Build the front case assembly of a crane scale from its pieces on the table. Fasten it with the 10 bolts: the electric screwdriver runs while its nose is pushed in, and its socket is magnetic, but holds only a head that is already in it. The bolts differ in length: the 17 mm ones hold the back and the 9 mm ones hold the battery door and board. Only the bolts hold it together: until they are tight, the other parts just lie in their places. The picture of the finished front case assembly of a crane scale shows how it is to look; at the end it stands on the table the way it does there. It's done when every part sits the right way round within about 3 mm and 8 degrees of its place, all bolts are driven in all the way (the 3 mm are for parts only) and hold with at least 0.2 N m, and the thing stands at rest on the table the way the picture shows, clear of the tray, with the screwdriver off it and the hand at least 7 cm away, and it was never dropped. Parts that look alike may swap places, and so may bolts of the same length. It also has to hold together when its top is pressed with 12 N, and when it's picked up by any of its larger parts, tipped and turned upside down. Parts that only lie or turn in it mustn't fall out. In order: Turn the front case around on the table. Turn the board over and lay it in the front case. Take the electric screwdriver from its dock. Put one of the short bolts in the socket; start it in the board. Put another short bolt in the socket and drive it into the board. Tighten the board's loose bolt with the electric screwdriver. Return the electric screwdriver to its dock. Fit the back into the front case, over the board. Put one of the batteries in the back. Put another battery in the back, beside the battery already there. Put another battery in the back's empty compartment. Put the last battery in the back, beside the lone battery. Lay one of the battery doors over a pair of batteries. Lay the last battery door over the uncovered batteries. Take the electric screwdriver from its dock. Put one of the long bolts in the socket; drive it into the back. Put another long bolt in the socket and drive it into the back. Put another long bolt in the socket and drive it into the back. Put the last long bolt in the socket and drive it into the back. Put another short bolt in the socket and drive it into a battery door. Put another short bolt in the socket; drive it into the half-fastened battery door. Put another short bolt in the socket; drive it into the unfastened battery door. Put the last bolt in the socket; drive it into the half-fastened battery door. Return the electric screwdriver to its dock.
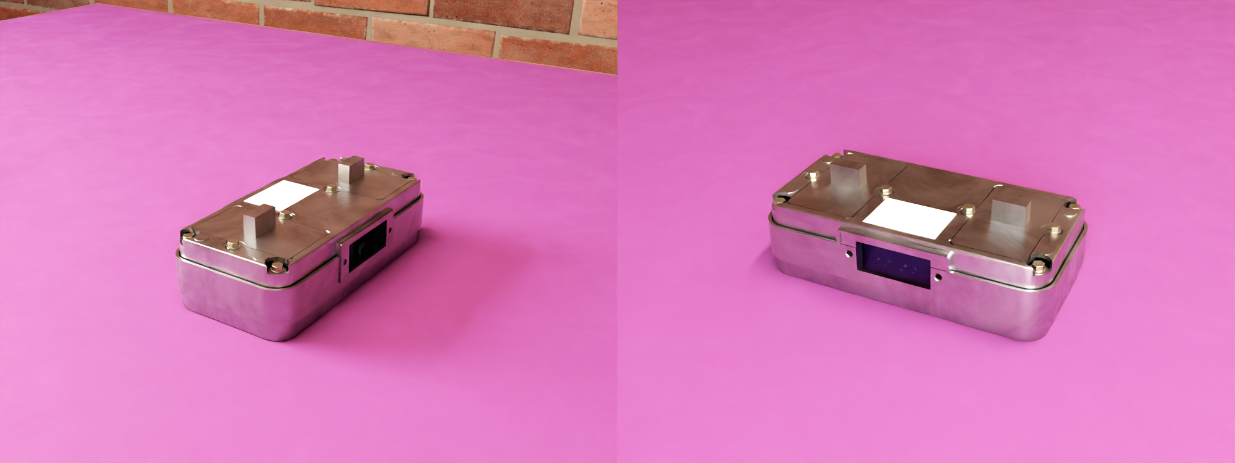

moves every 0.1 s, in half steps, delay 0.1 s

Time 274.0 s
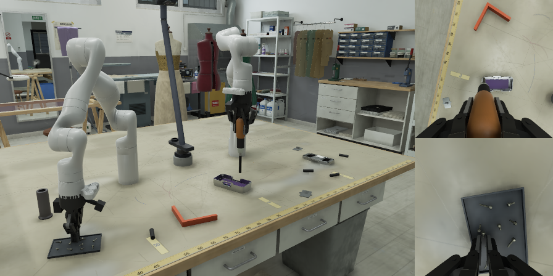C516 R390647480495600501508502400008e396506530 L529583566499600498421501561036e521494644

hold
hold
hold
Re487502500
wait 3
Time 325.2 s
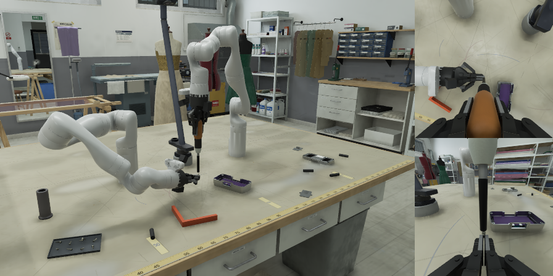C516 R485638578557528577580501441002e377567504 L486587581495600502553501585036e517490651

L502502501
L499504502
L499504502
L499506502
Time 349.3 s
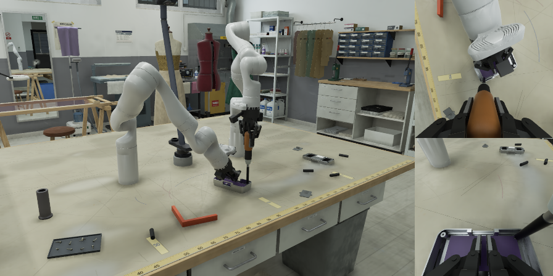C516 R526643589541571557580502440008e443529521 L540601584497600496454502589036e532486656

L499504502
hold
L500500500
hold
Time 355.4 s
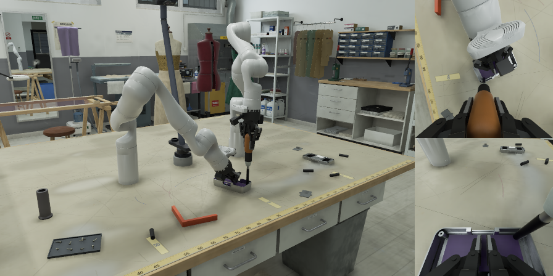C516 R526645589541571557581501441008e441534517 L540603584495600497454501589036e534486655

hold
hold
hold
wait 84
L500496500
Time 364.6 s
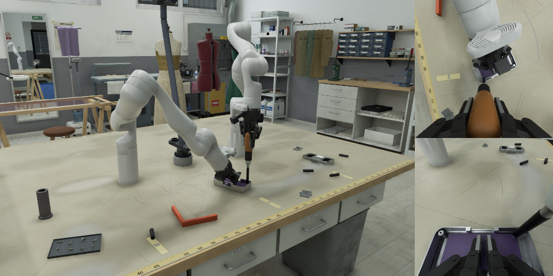C516 R526645589541571557580501441008e441535516 L540600584495600497454501589036e534485657

L500434500
R498510504 L500432500
R498500504 L500444500
R496488500 L500466500
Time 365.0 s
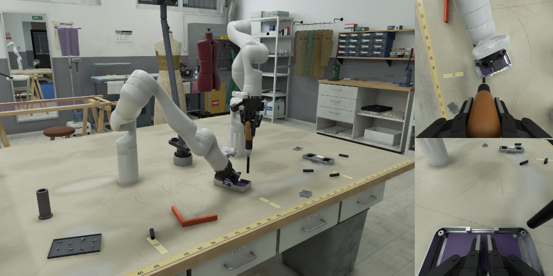C516 R526645589541571557580501441008e441535516 L540588584495600497454501589036e534483660

R491478491 L500484500
R484466474 L500496500
R474454464
R467446447500506504500
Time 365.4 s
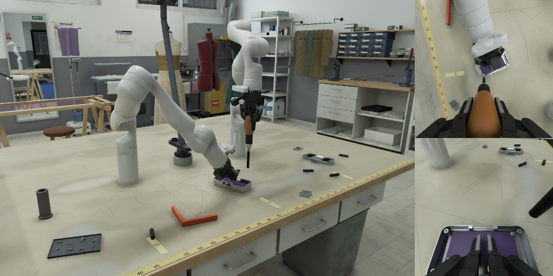C516 R523639586541572557580501440008e434529517 L540584584495600497454500589036e535483661

R463450432501514512500
R463464415504526518500
R465484403507536526500
R465500398509544530500
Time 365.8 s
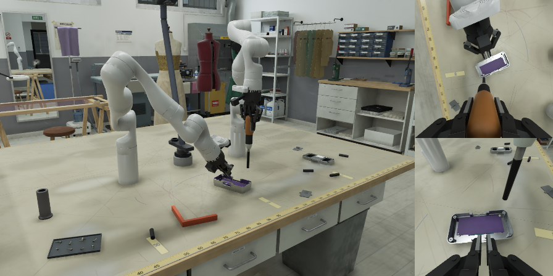C516 R515630570542575552570510429008e421517522 L540584584495600497454501589036e535483661

R461504401511546531500
R457506401509546530500
R454506402508546529500
R450506404508548529500
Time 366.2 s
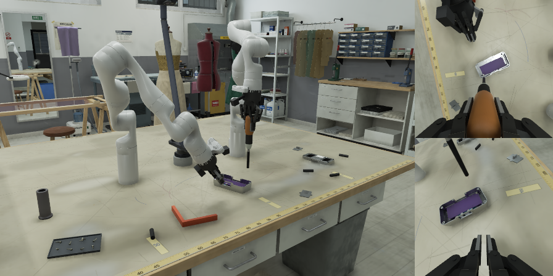C516 R505631549541580543538528412008e417510527 L540584584495600497454501589036e534483661

R447506407508548529500
R442504412507546526500
R437504413508546524500
R435504417506548523500
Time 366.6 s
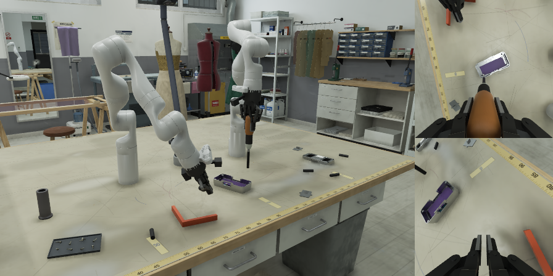C516 R493632529538586534499538407008e416506531 L540584584495600497454501589036e534483661

R431506419506548523500
R430506423506546523500
R424508425506546523500
R425508427505546521500
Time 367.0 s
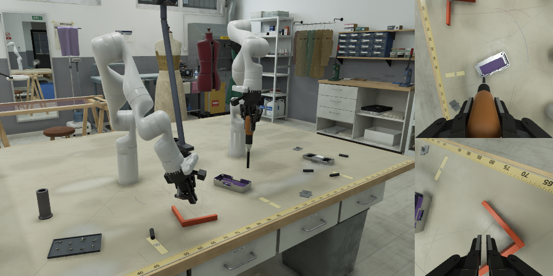C516 R478633513534590526460539417008e415503534 L540584584495600497454501589036e535483661

R420510432505548521500
R419510435503548520500
R417506439503548520500
R414506440503548520500
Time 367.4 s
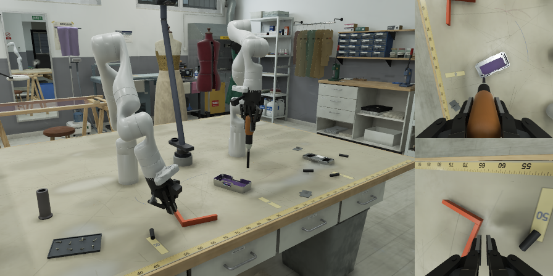C516 R460634499529594518429534439008e414503534 L540584584495600497454501589036e534483661

R411508445503548520500
R409510449502548519500
R406510451502548519500
R403508452501548516500
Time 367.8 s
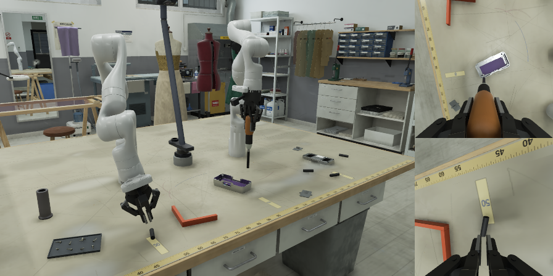C516 R441636487521597512408524470008e414504533 L540584584495600497454501589036e535483661

R402508458501548516500
R398506463500548518500
R399504465500548518500
R401502469499548515500
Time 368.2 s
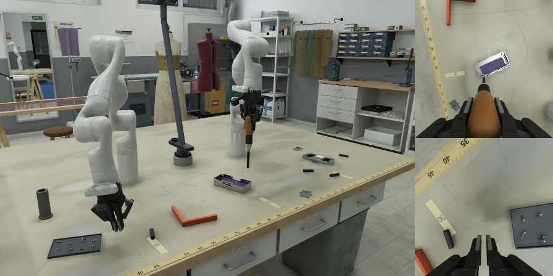C516 R423637480514599507401514501008e414505532 L540584584495600497454501589036e535483661

R411506476500544513500
R429508481499534511500
R455514488500522509500
R477514493499512506500
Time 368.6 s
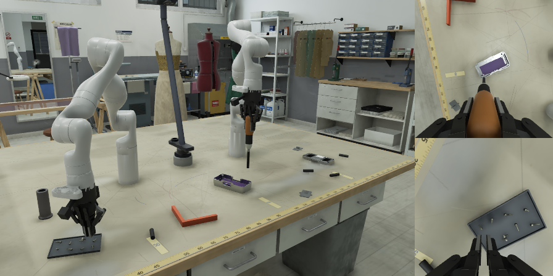C516 R403638474505600504406504534008e412508528 L540584584495600497454501589036e535483661

hold
hold
R500500500
hold
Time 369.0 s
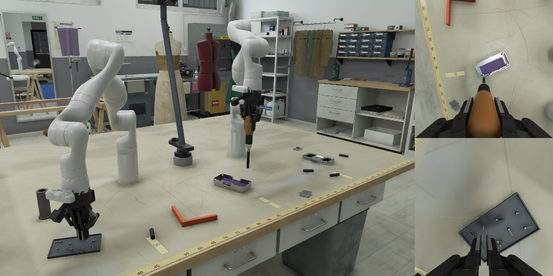C516 R401640473504600503407502537008e413509528 L540584584495600497454501589036e534483661

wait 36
R500502500
R503510499
R503518499
R502520501500502500500
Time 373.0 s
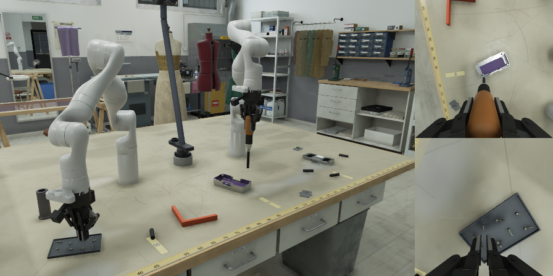C516 R401641473503600503407502537008e413510527 L540584584495600497454501589036e535483661

R500516500
hold
hold
hold
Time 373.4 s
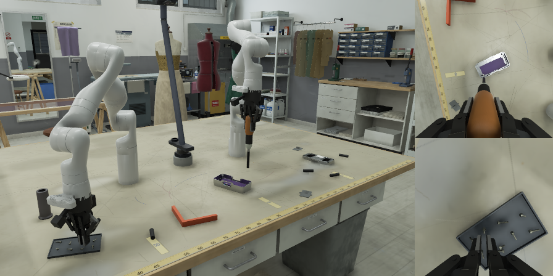C516 R401644473503600503408502538008e413511526 L540584584495600497454501589036e535483661

hold
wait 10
R499502502
R499506502
R499510502
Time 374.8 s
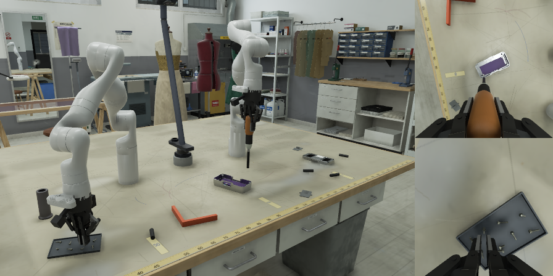C516 R401644473503600503408502538008e413511526 L540584584495600497454501589036e535483661

R500512500
R500512500
R500510500
R499510502
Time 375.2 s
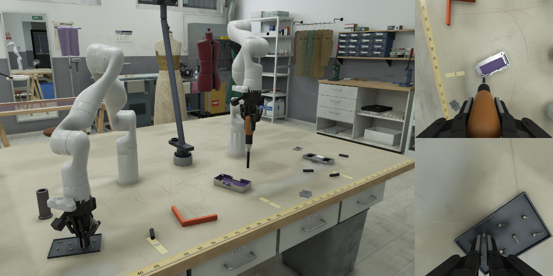C516 R401647473503600503408502538008e413512525 L540584584495600497454501589036e535483661

hold
R502504501
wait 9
R500502500500500500495
hold
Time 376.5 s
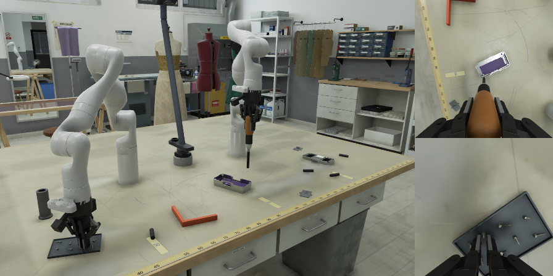C516 R401647473503600503408502538008e413513525 L540584584495600497454501589036e535483661

hold
R502502501501500498494
hold
hold
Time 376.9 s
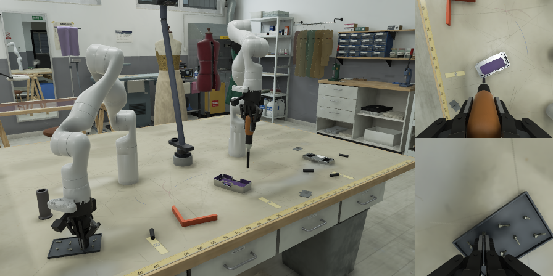C516 R401647473504600503408502538002e413513525 L540584584495600497454501589036e535483661

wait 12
R500500500
R500496500
R500486500
R500476500
R500470500
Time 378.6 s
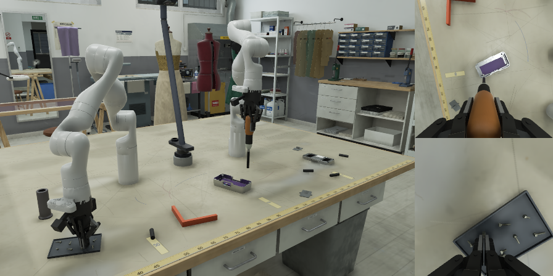C516 R401645474504600503408503538002e413511526 L540584584495600497454501589036e535483661

R500472500
R499478497
hold
hold
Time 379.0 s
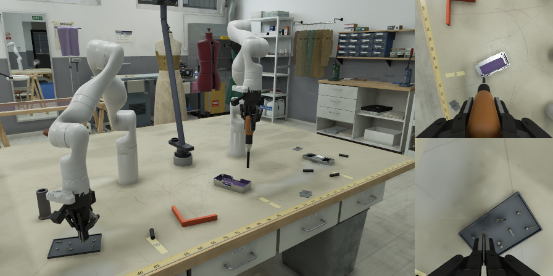C516 R401640474504600503408502538002e413509528 L540584584495600497454501589036e534483661

hold
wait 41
R501488503500498500500
R505476507500492500500
R517476520500474500500
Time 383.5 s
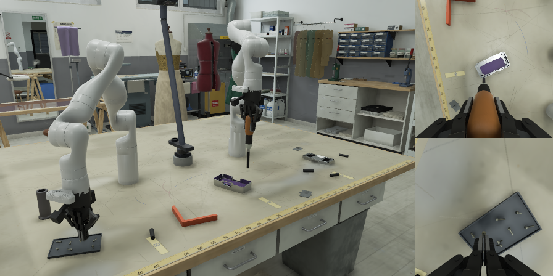C516 R401639474504600503407502537002e413508529 L540584584495600497454501589036e535483661

R532490539502454501500
R539500552499442502500
R540498552497436501500
R541500555500434500500
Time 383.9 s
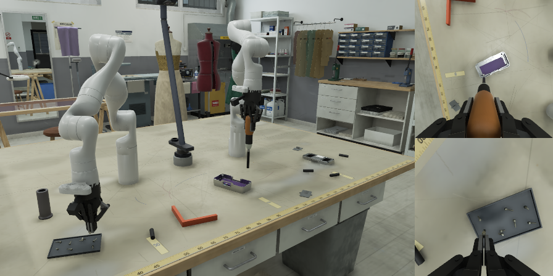C516 R407637481502600504400502509002e413503534 L540584584495600497454500589036e534483661

R543500556502432501500
R543500556502432501500
R544500554500434500500
R544502554501434498500
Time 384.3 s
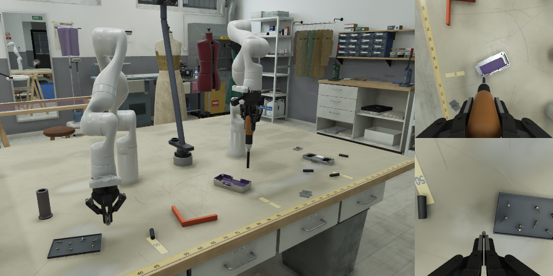C516 R416637494499600505412502453002e414497542 L540584584495600497454500589036e535483661

R542502553501434498500
R541500555500434500500
R543498556500434500500
R545500557500434500500
